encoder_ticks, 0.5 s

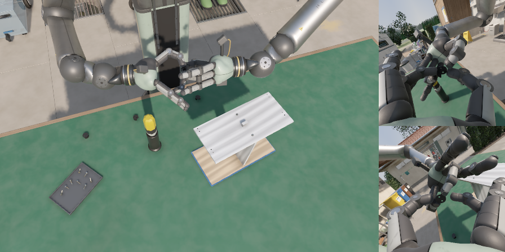R joints -16 25 4 118 -66 19 138, 382 -63 1041, 25 97 0, 86 -23 -47, 30, tips 0 -25 129, 23 99 133, 0 23 130, -23 101 130. L joints 69 41 -117 106 13 37 119, 377 -75 1042, -23 -97 -3, -87 22 -45, 16, tips 0 18 129, 23 -82 143, 0 -15 130, -23 -86 142. Torso joints 837. Base. Camera 863 -233 1634, -46 18 -87, 33 94 2
1866,2329,2098,3386,1292,2268,3613,30,0,-25,129,23,99,133,0,23,130,-23,101,130,2835,2511,721,3250,2194,2466,3407,16,0,18,129,23,-82,143,0,-15,130,-23,-86,142,837,0,0,2048

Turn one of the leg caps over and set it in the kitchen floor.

1848,2350,2126,3386,1284,2301,3611,30,0,-25,129,23,102,129,0,23,131,-23,103,129,2836,2511,720,3251,2193,2465,3407,1,0,16,128,23,-83,142,0,-11,128,-23,-91,138,837,0,0,2048
